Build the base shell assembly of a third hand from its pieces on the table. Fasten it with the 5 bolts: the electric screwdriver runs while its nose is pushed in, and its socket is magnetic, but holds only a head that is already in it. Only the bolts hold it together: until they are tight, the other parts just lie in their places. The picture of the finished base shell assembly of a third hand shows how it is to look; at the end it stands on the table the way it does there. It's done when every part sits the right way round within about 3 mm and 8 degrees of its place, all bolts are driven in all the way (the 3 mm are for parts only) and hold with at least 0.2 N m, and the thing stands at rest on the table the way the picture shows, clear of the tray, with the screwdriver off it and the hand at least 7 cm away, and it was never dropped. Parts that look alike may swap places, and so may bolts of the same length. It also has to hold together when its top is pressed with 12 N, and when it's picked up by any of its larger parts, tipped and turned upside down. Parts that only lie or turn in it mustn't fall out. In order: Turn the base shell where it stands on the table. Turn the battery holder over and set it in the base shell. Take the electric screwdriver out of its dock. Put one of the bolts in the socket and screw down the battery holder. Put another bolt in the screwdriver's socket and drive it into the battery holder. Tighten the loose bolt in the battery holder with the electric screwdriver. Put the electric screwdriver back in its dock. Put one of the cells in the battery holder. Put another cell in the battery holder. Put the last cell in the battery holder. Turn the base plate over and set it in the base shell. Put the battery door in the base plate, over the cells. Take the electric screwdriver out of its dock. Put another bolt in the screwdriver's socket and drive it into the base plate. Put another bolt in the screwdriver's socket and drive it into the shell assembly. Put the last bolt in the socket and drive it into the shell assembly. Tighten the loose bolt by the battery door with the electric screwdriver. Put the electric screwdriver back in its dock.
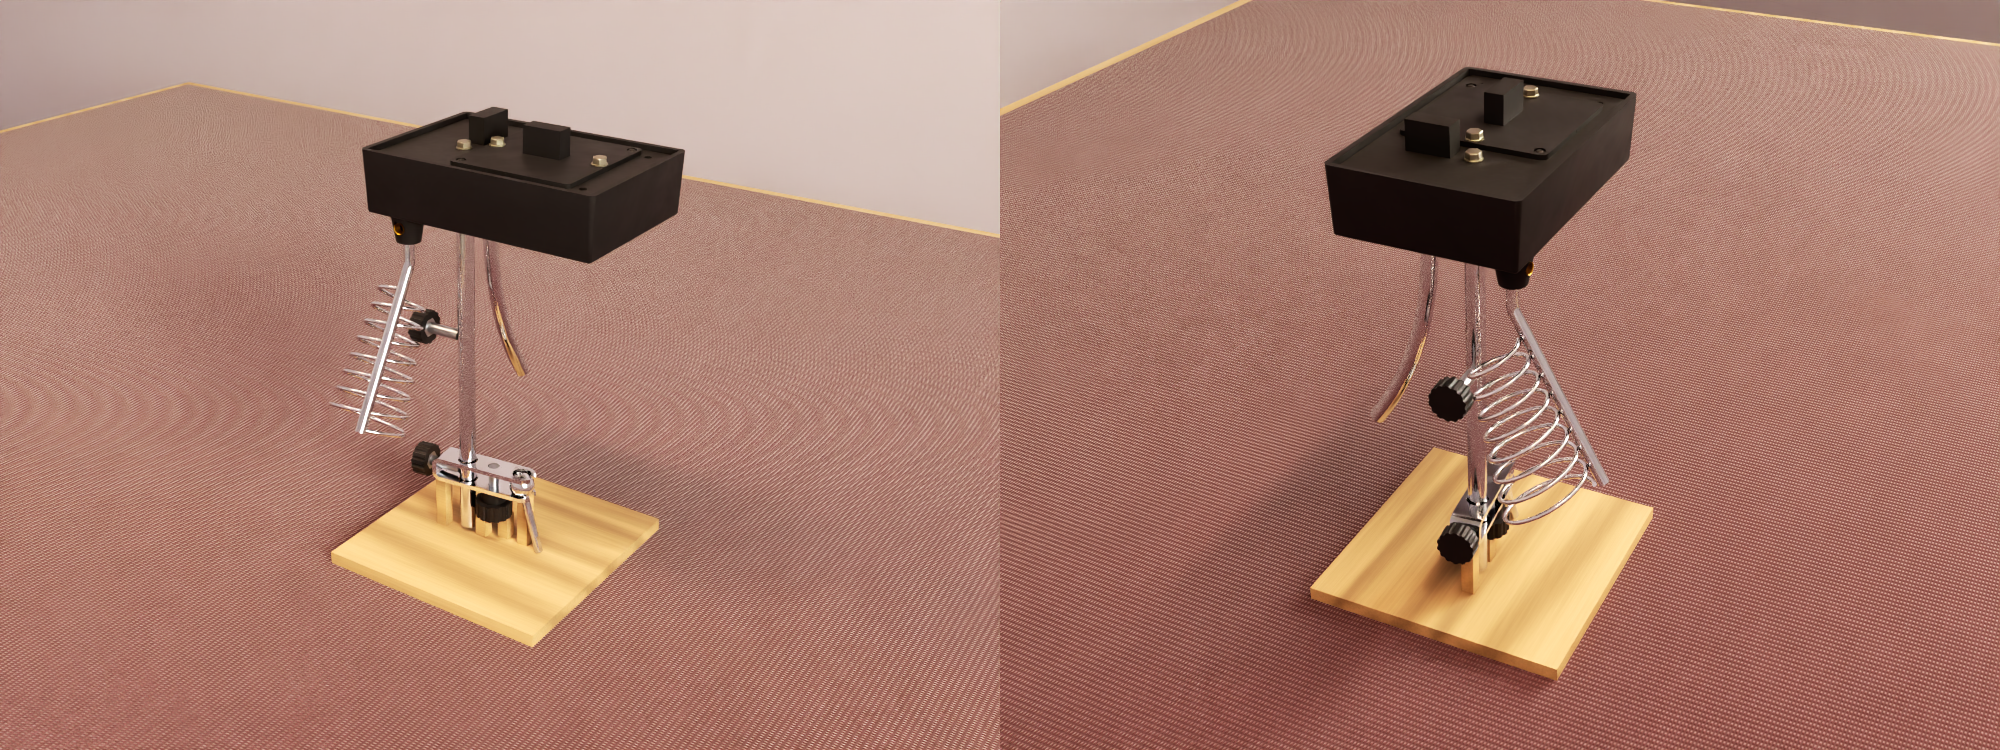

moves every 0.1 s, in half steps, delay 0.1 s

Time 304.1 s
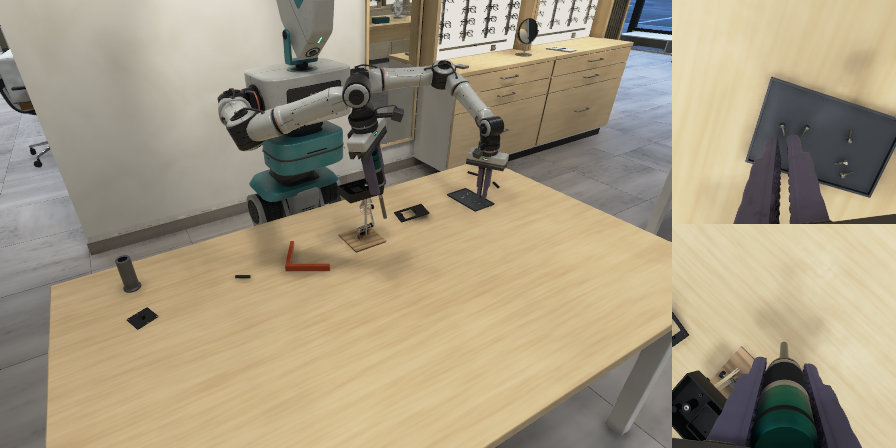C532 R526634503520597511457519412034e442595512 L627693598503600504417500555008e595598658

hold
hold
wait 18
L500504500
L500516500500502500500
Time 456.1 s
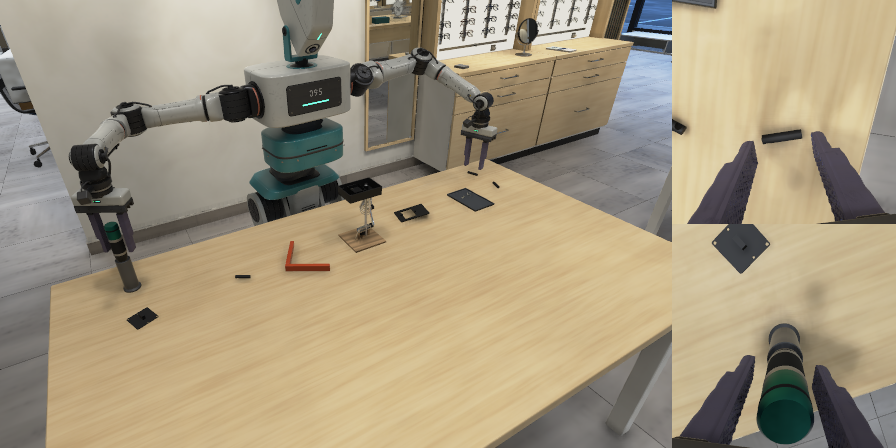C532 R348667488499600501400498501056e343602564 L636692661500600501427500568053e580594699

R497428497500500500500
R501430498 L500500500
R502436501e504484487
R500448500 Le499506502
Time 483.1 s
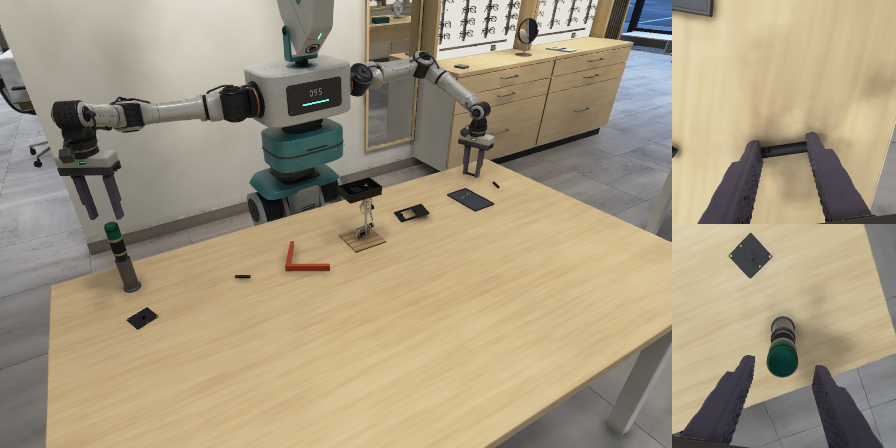C532 R348643487499600501400499501056e344599560 L634699658500600500426500567043e581597697

L501482498500460500500
L500494500500438500500
L499504502500424500500
L499508502500418500500
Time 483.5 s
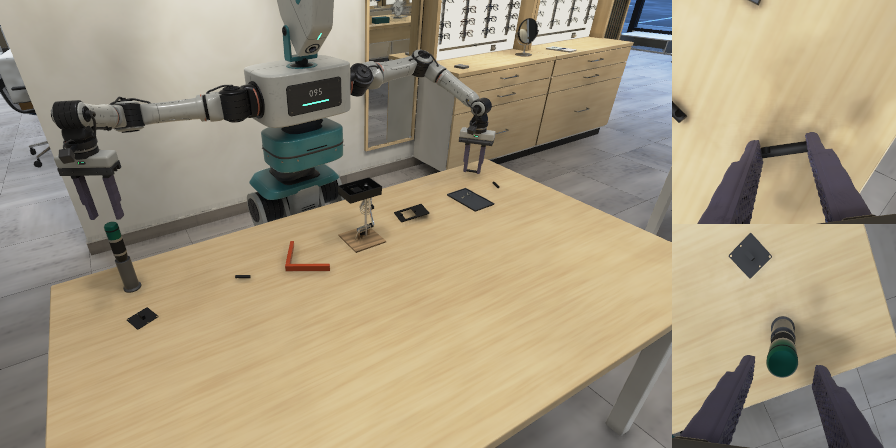C532 R348643487499600501400499501056e344599560 L634696658500600501407500536043e581596698

L500510500500420500500
L500508500500430500500
L500504500500448500500
L500502500500466500500
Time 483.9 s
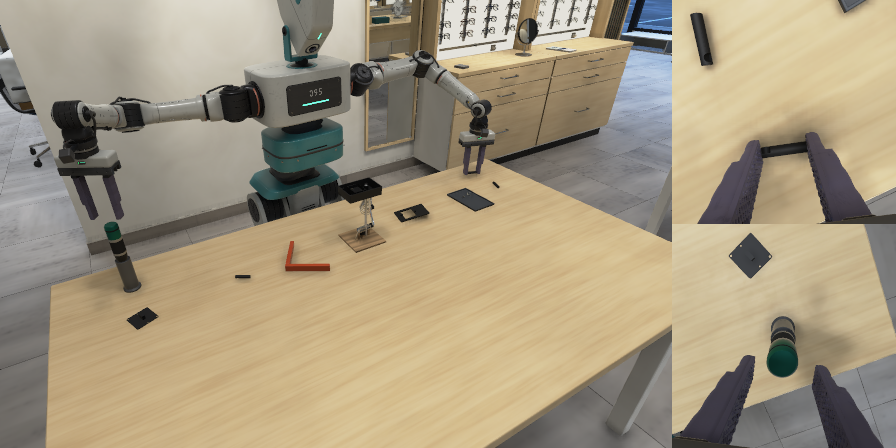C532 R348643487499600501400499501056e344599560 L634698657500600501402500481043e581596698

L498502499500484500500
hold
L500500500
hold
hold
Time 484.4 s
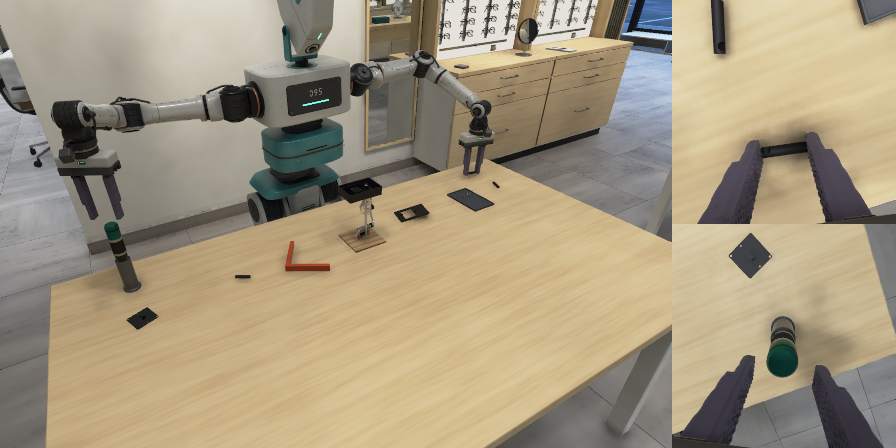C532 R348643487499600501400499501056e344599560 L634698657500600501404500471043e581596697

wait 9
L500504500
L500510500
L498512499
L498510499
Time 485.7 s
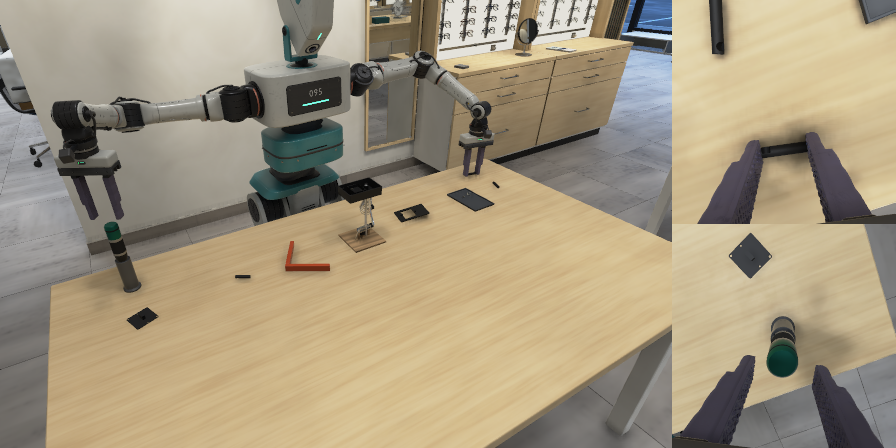C532 R348643487499600501400499501056e344599560 L634700657500600501404500471043e581597697

hold
L500504500
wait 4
L500504500500500500515
L500504500500500500510
hold
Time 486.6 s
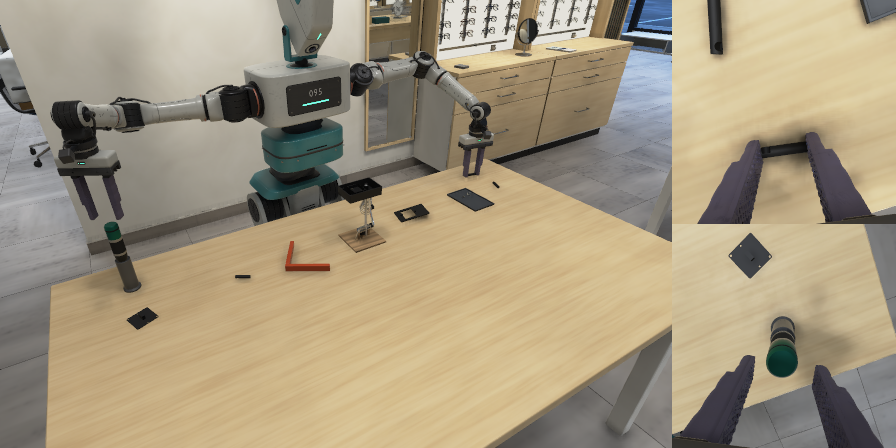C532 R348643487499600501400499501056e344599560 L634700657500600501404501471043e581597697

hold
hold
hold
hold
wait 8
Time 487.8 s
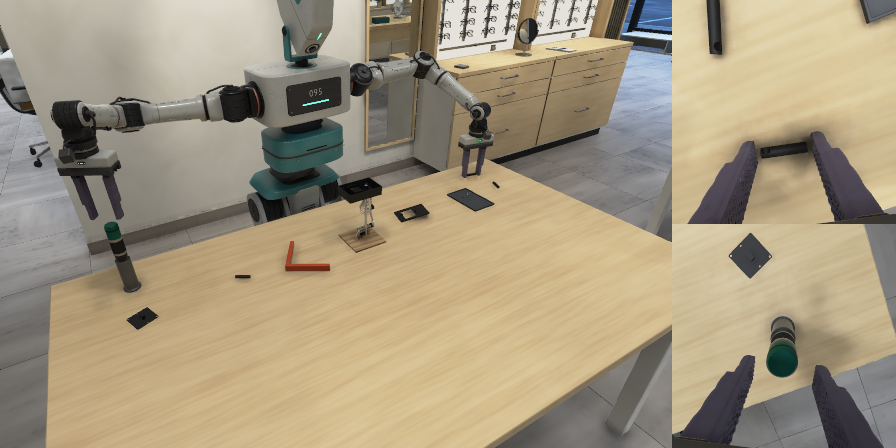C532 R348643487499600501400499501056e344599560 L634700657500600500404500471053e582597697

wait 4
L500498500498500499500
L500484500492500498500
L502470501483500494500
L503458499468500489500
L501454498454500487500e447456552
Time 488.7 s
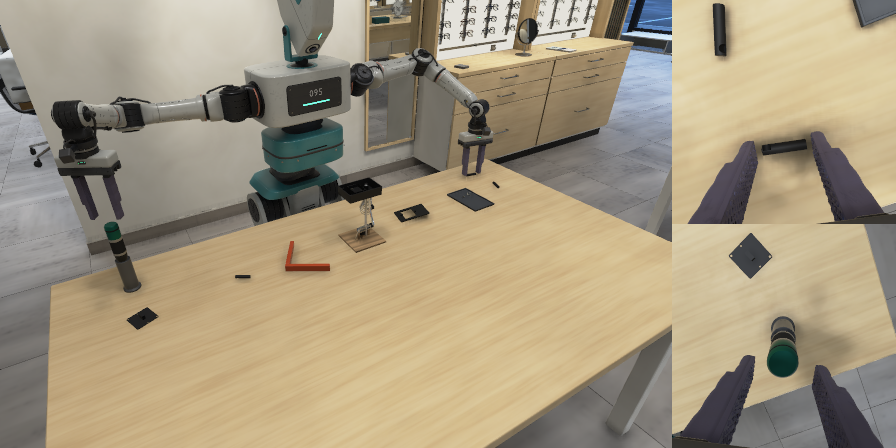C532 R348643487499600501400499501056e344599560 L634696657503600491404500471053e577590702

Re499494502 L499458502446500484500
L499474502444500484500
L501494504444500484500
L499514504446500484500
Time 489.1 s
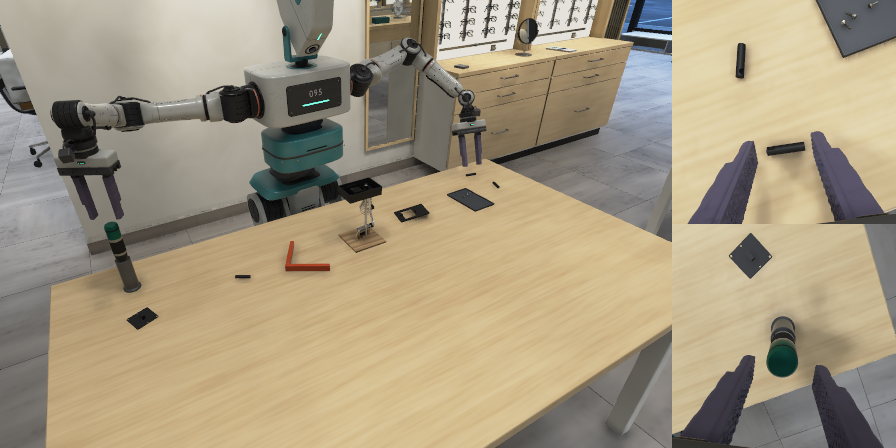C532 R348643487499600500400499501056e344598560 L634689657513590458404500471053e568587711

L497524501448500485500e478568522
Re500500500 L497528501454500485500e496562507
L502522501468500487500
L502514501480500491500
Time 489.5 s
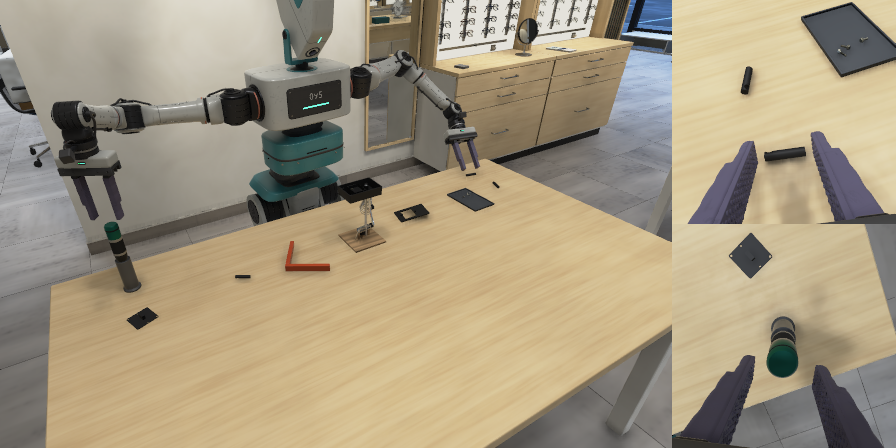C532 R348643487499600501400499501056e344599560 L633693658522565427404499471053e563600716

L500508500491500497500
L500502500
hold
hold
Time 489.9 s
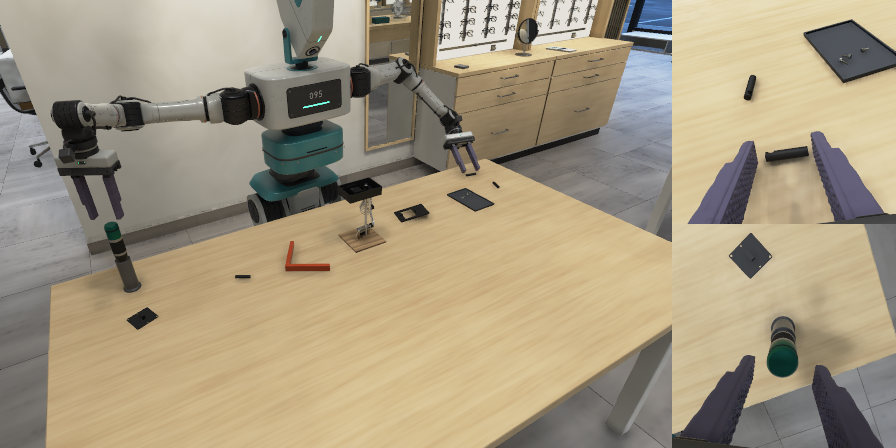C532 R348643487499600501400499501056e344598560 L634695658524557422404500471053e563606716

hold
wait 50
L501506496502500501500
L501514490504500501500
L501516490
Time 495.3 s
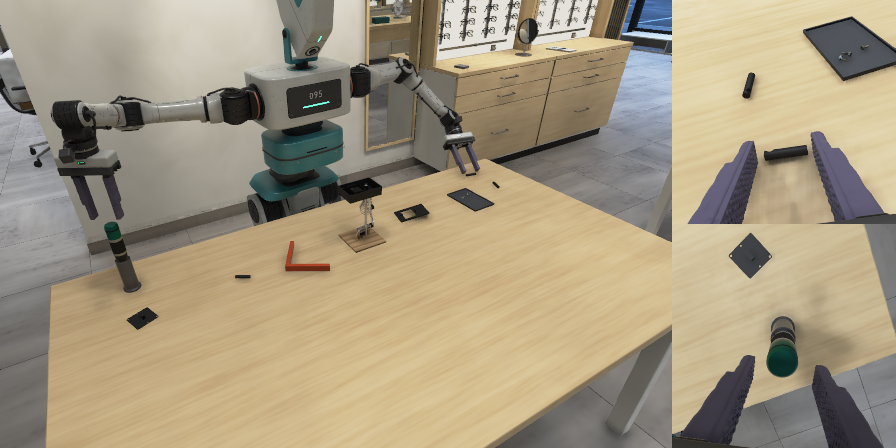C532 R348643487499600501400499501056e344598560 L634696657524558422404500471053e564606715

L499514496
L500508500
hold
hold
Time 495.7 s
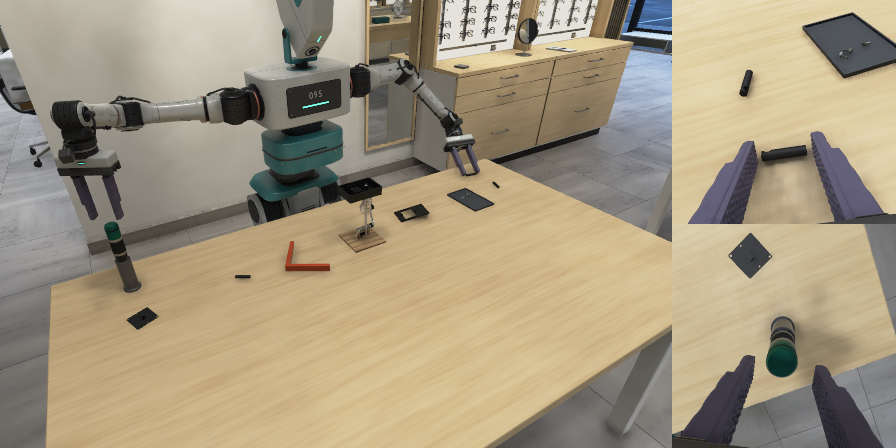C532 R348643487499600501400499501056e344598560 L634698657524558422404500471053e565606715

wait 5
L500504500
L499502497502500501496
hold
hold
L501500498500500500506
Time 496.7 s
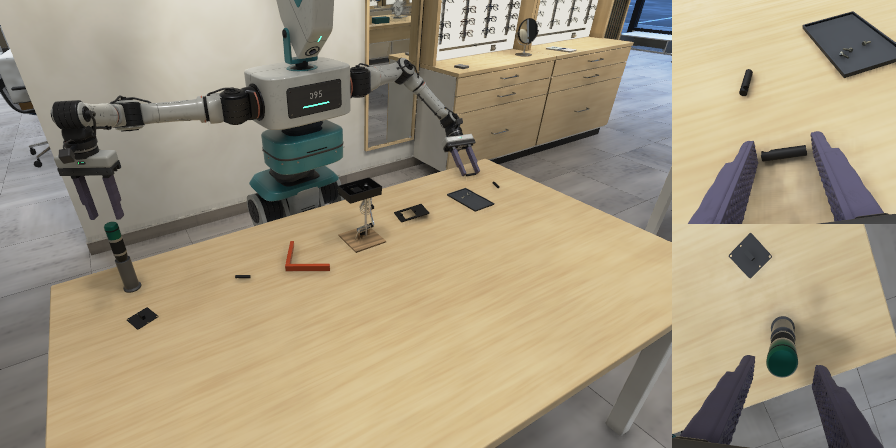C532 R348643487499600501400499501056e344598560 L634698657524559423404500470053e564606715

hold
hold
L500500500500500500493
hold
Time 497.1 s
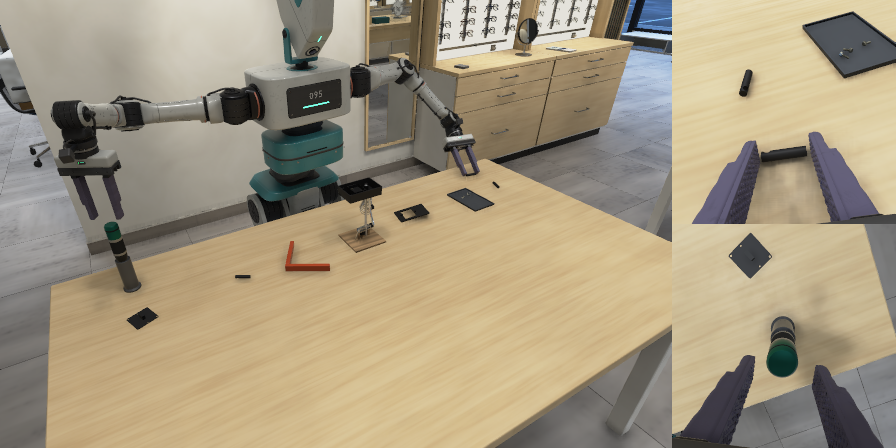C532 R348643487499600501400499501056e344598560 L634698656524559423404500470049e565606715

hold
hold
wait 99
Le492508504
Re500500500 Le481522513
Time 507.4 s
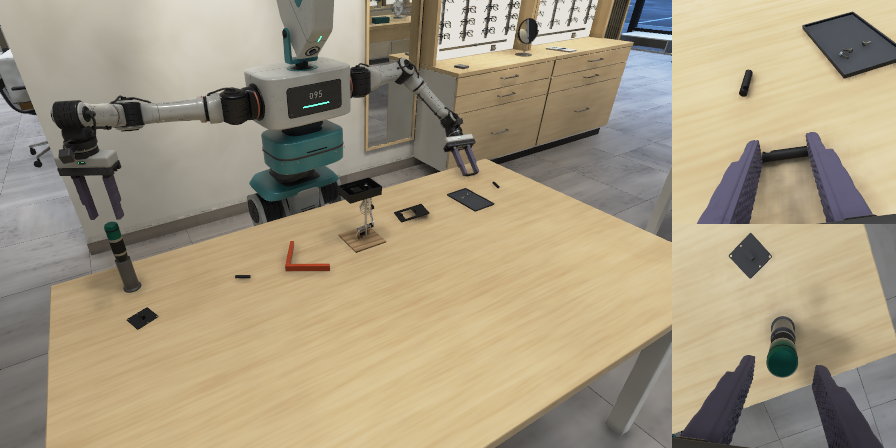C532 R348643487499600501400499501056e344598560 L634698656524559423404500471044e565606715

Le472532516
Le470538515
Le471540511
R500500500 Le470544509
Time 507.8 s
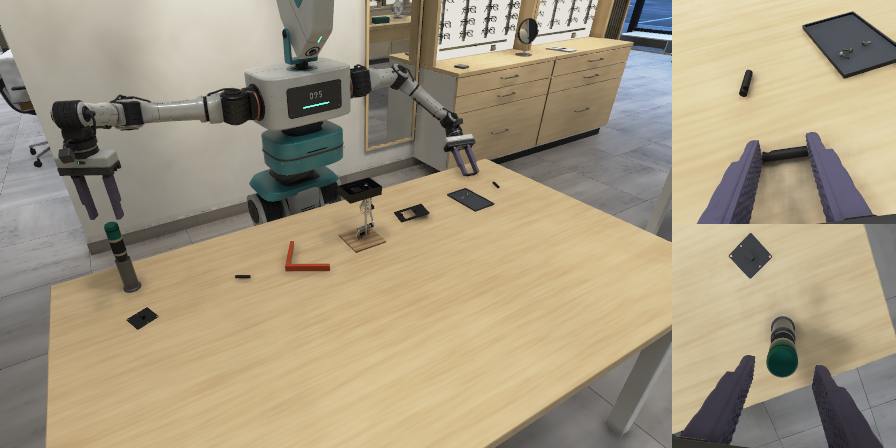C532 R348643487499600501400499501056e344597560 L634698656524559423404500470044e559612717

Le469546505
Re500504500 L500500500e470550501
Le471552499
Le472554495
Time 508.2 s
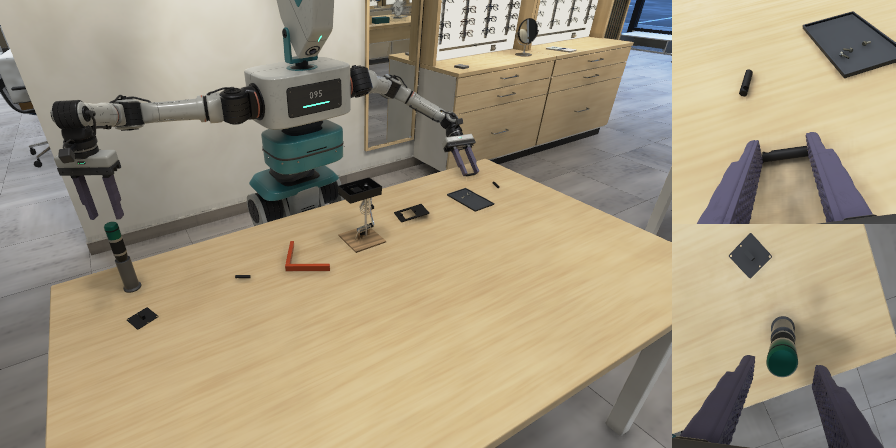C532 R348643487499600500400499501056e344597560 L634698656524559423404500470044e553622719

Le474554489
Le476556484
Le478558478
Le482560473
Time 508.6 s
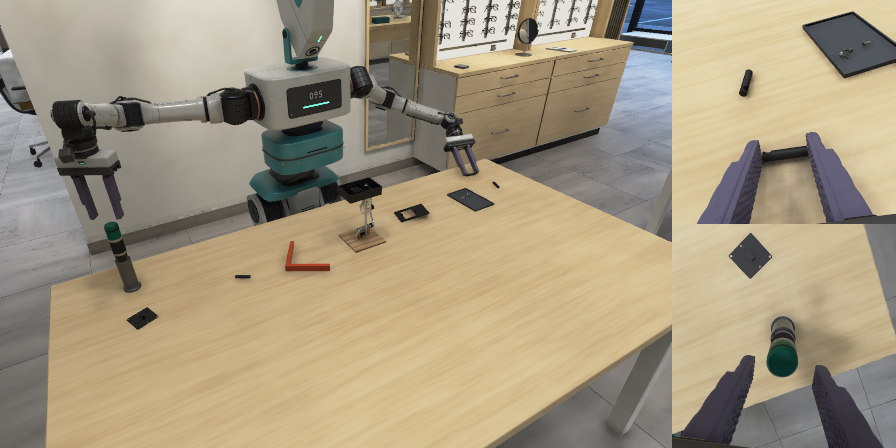C532 R348643487499600501400499501056e344598560 L634698656524559423404500470044e546638715

Le486558466
Le490558461
Le493554458
L499488497
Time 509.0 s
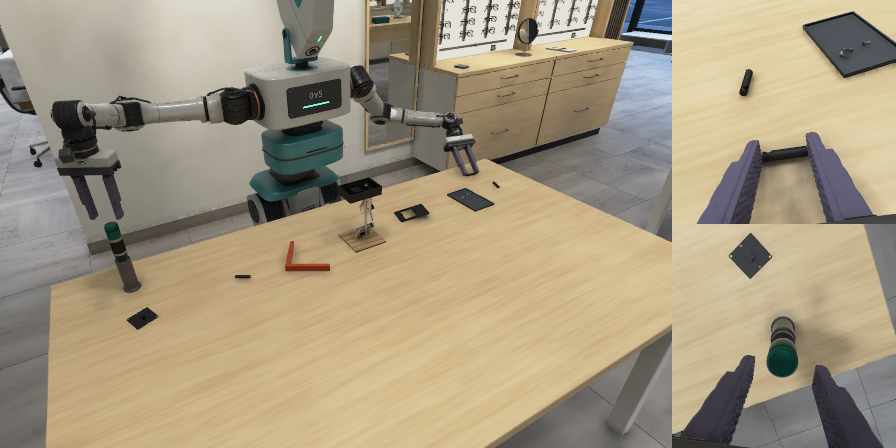C532 R348643487499600501400499501056e344598560 L634698657524559423405500470044e544648709

L497470495501498503500
L490452484502496507500e491464535
L483440469503492511500e490442549
L473434453505488516500e491432552
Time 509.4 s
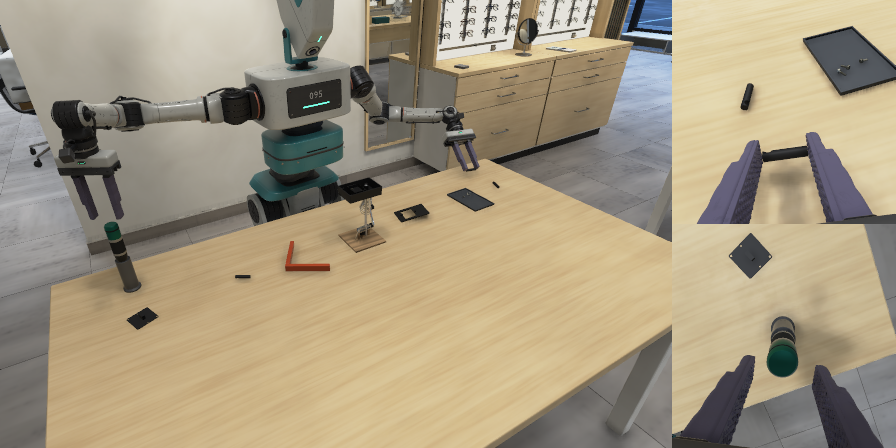C532 R348643487499600500400499501056e344598560 L632690654524561424405497468044e542648710

L464428442506486521500
L459428438505484523500
L462430443505484523500
L464430444505484523500e519458513
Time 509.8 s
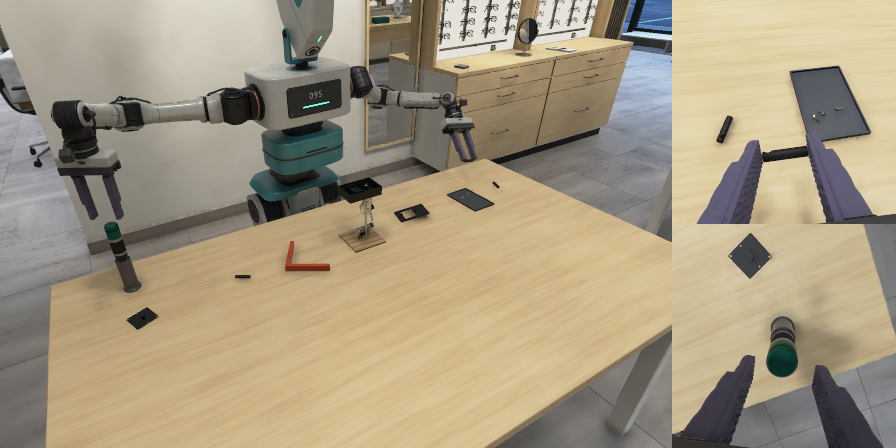C532 R348643487498600500400498501056e344598560 L624672640522569431412483455044e542631720

L464428442506482521500
L462430441508482521500e536462499
L461434441508482521500
L459434438506480521500
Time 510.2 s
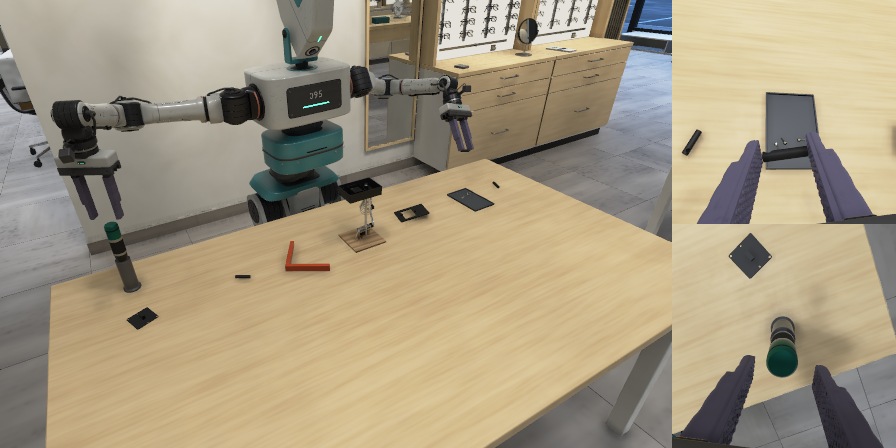C532 R348643487499600500400498501056e344598560 L617658629520575437421474444044e547624721

L456432435506480521500e560464478
L459436434508480520500
L459444434508478520500
L454456434506478519500
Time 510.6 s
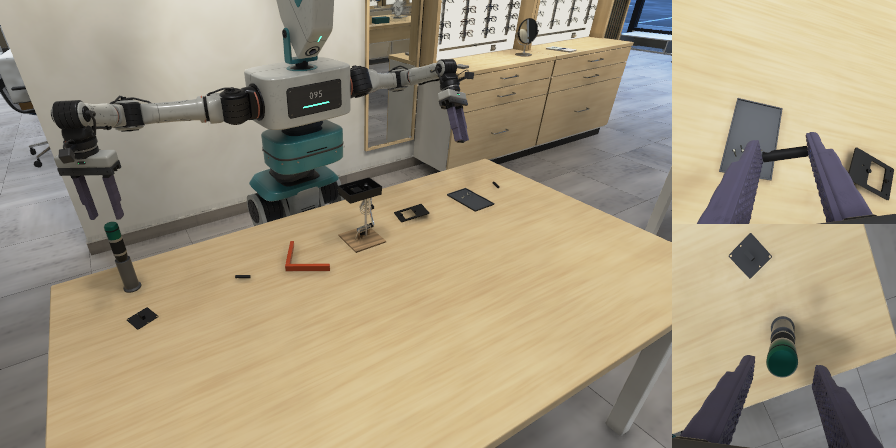C532 R348643487498600501400498501056e344598560 L606643612517583446438467429044e565613713

L452462436507478517500
L450468435507478517500
L445476431507478517500
L441484430509478518500
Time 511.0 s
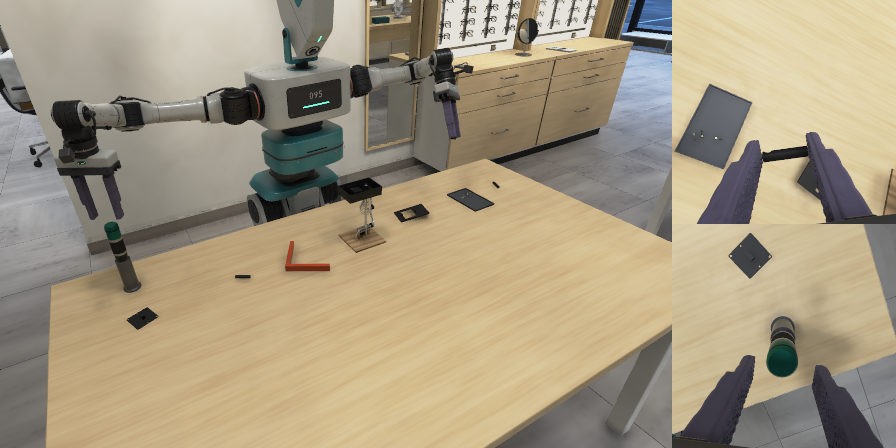C532 R348643487498600501400498501056e344598560 L597636600515587453453465419044e576605704

L440490432510478516500
L438496433508478515500
L432502431508476515500
L431508429510476514500e532450390
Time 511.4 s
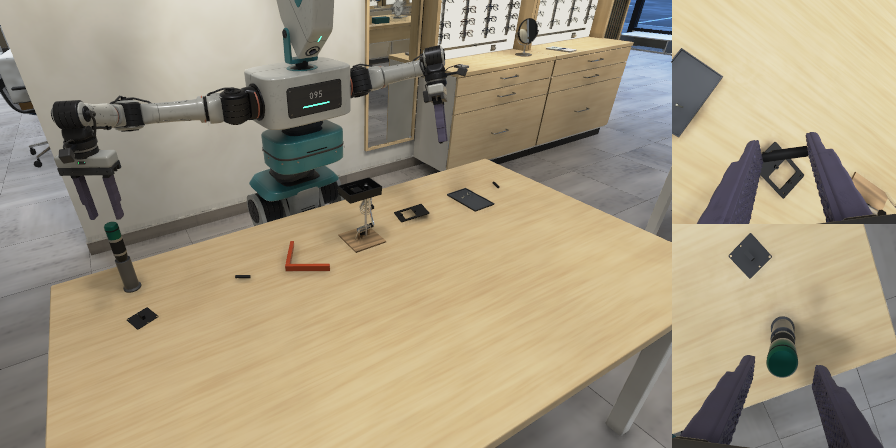C532 R348643487498600501400498501056e344598560 L583635585512592462472466410044e588595684

L430514426510476514500
L427512428508476513500
L426508429509476511500
L428506432509476511500e488462384
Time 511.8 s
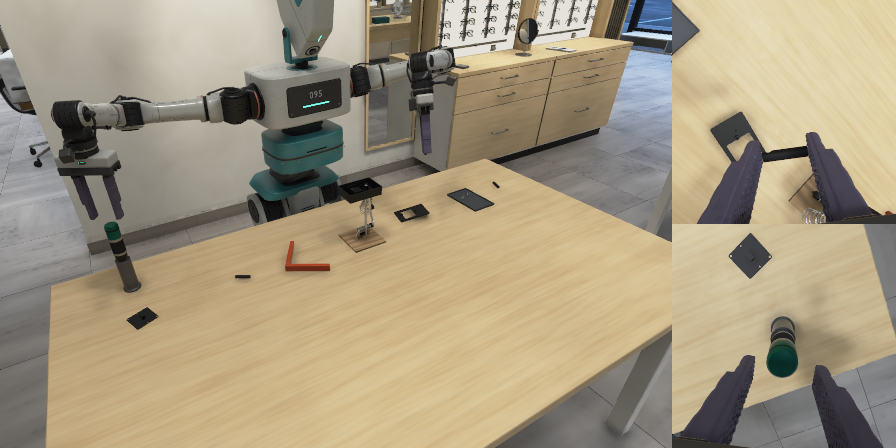C532 R348643487498600500400498501056e344598560 L565637567509596473495473404044e593583652

L427508434509476511500
L427508434510476509500
L428510432510476509500
L428512430510474509500e452482396
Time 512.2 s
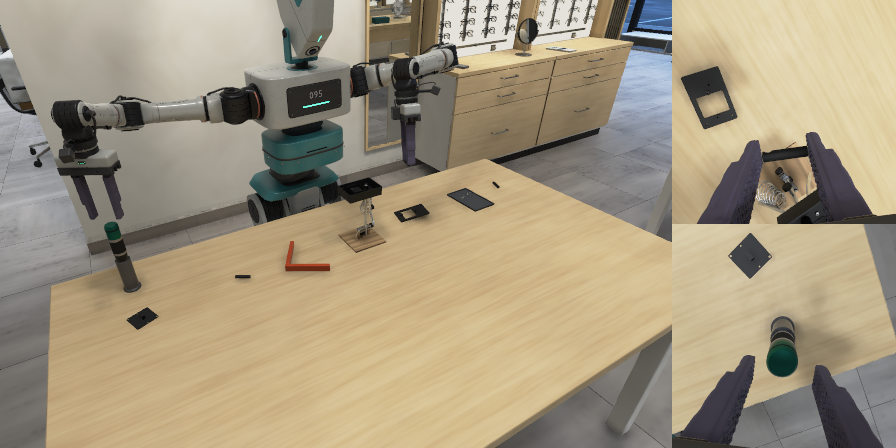C532 R348643487498600500400498501056e344598560 L549639552506598483515482403044e587578626

L430512431510474508500
L428512430510476508500e436488405
L426512429510476508500
L431508433509476505500
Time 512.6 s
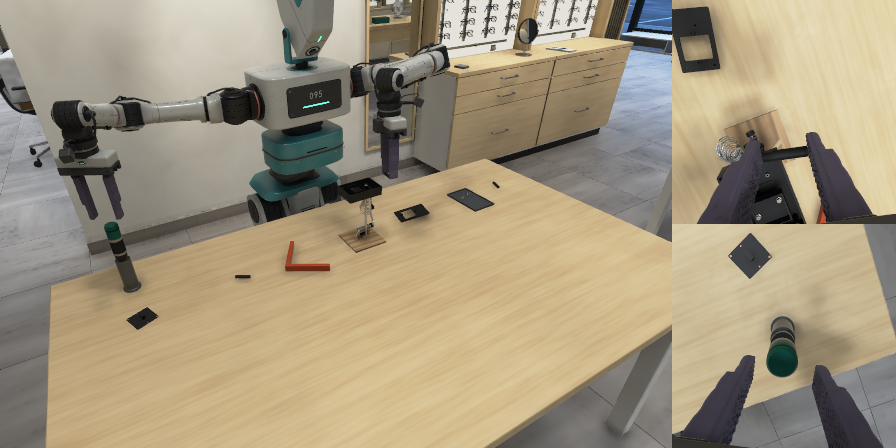C532 R348643487498600500400498501056e344598560 L535642538503600491533491406044e576575610

L436508439509476505500
L447508451507480504500
L461506466506488502500
L478502482502494501500
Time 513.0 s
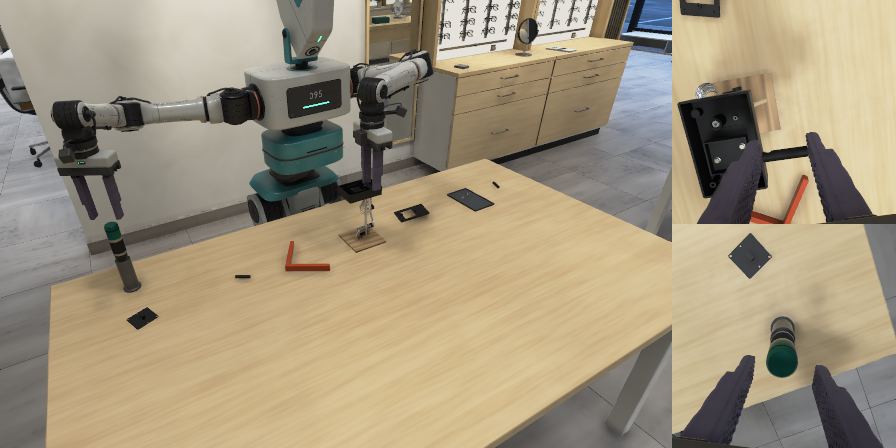C532 R348643487498600501400498501056e344598560 L522644526501600500548499412044e560577593

L492500493
hold
hold
hold
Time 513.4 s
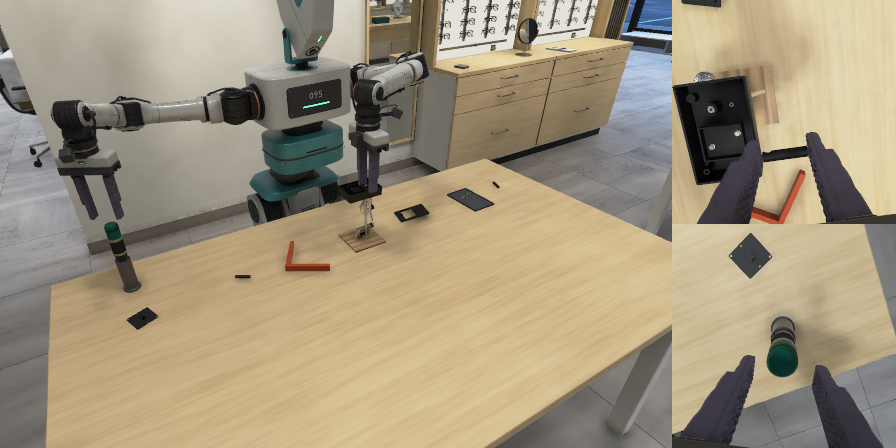C532 R348643487499600501400499501056e344598560 L520644525500600500549500413044e556577590

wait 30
L499500502
L491502516503500503500
L481502534504500506500
L472506546506500508500
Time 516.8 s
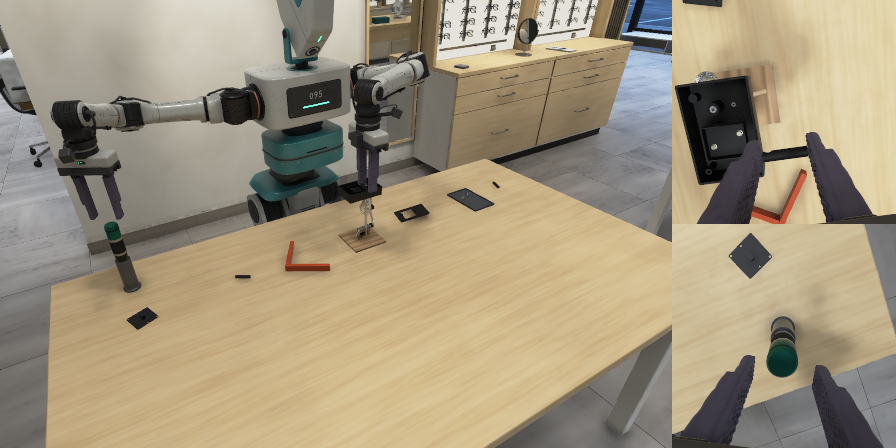C532 R348643487499600501400499501056e344598560 L519644526499600501549501413044e557577591

L469508549508500509500
L470510545508500507500
L477510537506500506500
L486514523504500506500
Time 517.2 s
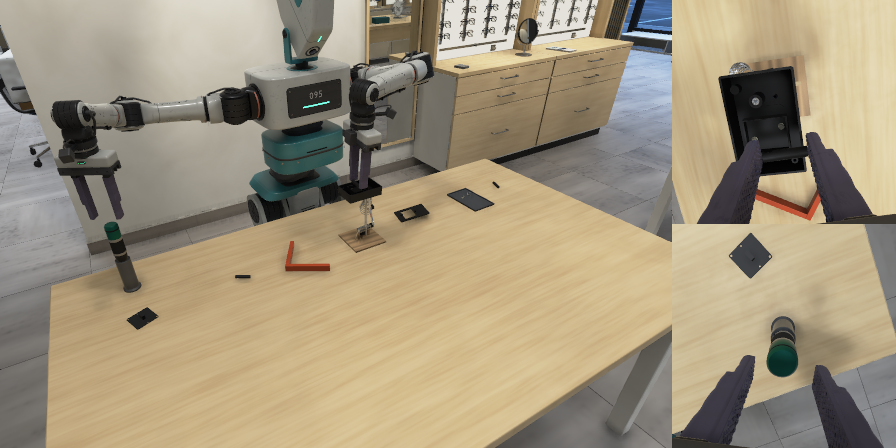C532 R348643487499600501400499501056e344598560 L513646536494600505549508413044e561578593

L494516511
L497512503
hold
hold
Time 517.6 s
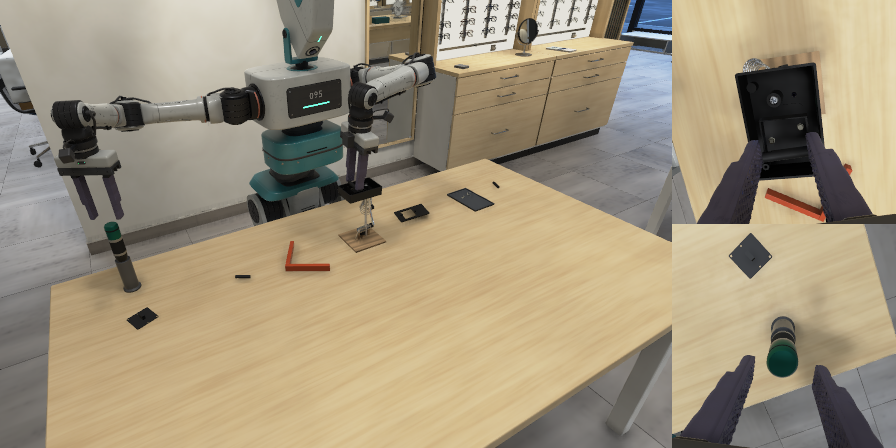C532 R348643487499600501400499501056e344598560 L511649539492599507549510413044e563579594

hold
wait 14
L499504502
L499508502
L500508500
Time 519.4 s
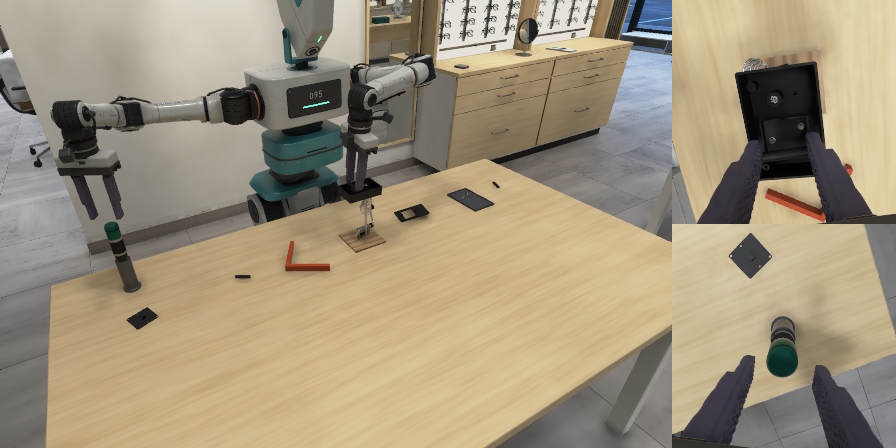C532 R348643487499600501400499501056e344598560 L511650540492599507549510413044e563580594

hold
L503502499498500499500
hold
L503500499497500497500
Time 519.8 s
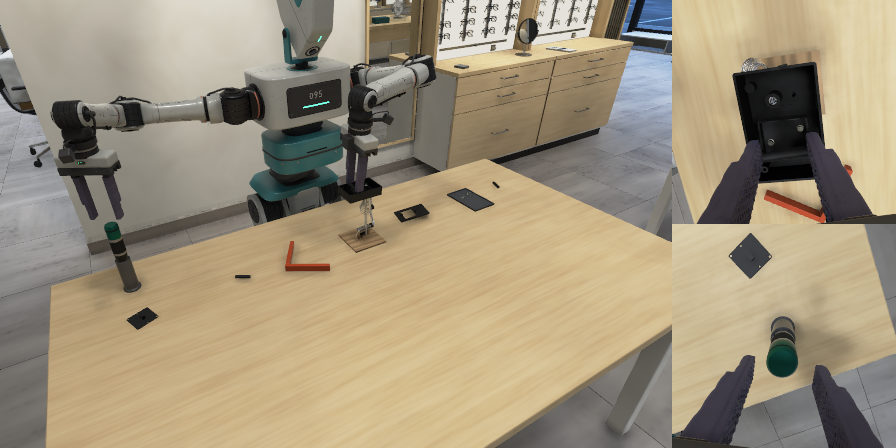C532 R348643487499600501400499501056e344598560 L511650539492599506549510413044e563580594

L500502500497500497500
L497502501496500499500
L498502499496500499500
L500500500496500499500
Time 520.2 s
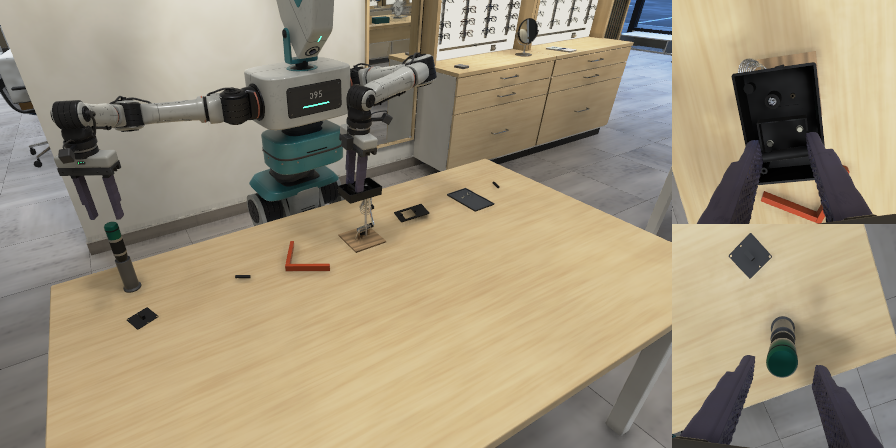C532 R348643487499600501400499501056e344598560 L511651539493600504549507413044e563579594

L500500500497500497500
L501500498497500497500
L498502499496500499500
L498502499496500499500
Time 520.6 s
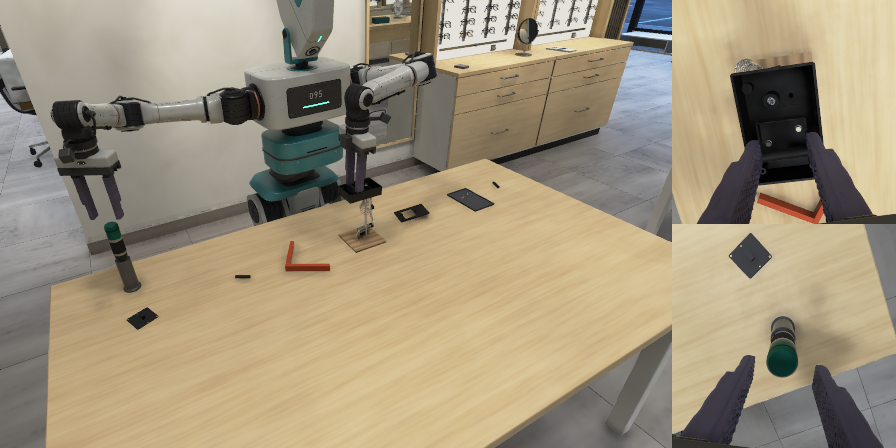C532 R348643487499600501400499501056e344598560 L511651539495600501549503413044e564578595

L498500499496500499500
L500500500496500499500
L502502501497500497500
L500506500
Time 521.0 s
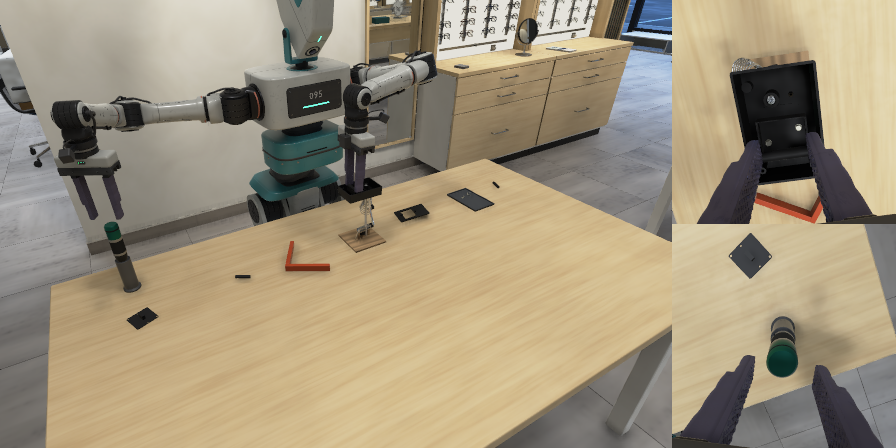C532 R348643487499600501400499501056e344598560 L511651539496600498549500413044e564578595

L498506499
hold
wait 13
L500502500
L502500501
